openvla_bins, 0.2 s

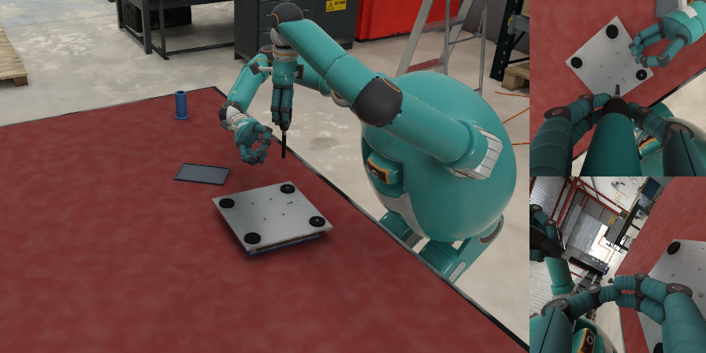R -2 -60 1529, 40 51 -76, -53 81 26, 0, tips 0 -5 128, 12 4 129, -12 4 130. L 46 -143 1425, -1 87 50, 25 -48 84, 22, tips 0 19 145, 12 -18 146, -12 -21 146. Base. Camera 913, 2 -86 -52

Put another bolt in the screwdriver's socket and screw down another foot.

138 147 121 121 129 130 0 128 129 128 128 127 128 128 127 127 118 127 135 129 132 131 14 128 128 128 128 128 128 128 128 128 128 128 128
